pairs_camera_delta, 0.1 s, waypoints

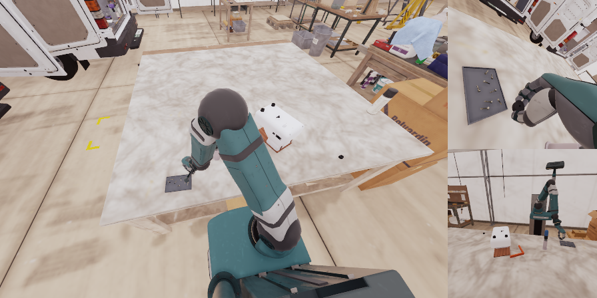R -184 118 827, 0 59 80, -70 -58 43, 18, tips 14 29 124, 23 62 125, 6 62 125. Base. Camera 815, 0 -59 -80

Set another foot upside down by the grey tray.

position x=+0 y=+7 z=+10 rotation rx=+0.0 ry=+0.4 rz=+0.4 grip=-14 thumb thumb_x=+0 thumb_y=+6 thumb_z=-1 index index_x=-1 index_y=-2 index_z=+0 middle middle_x=+0 middle_y=-3 middle_z=-2 | base forward=+0 left=+0 turn_left=-0.1
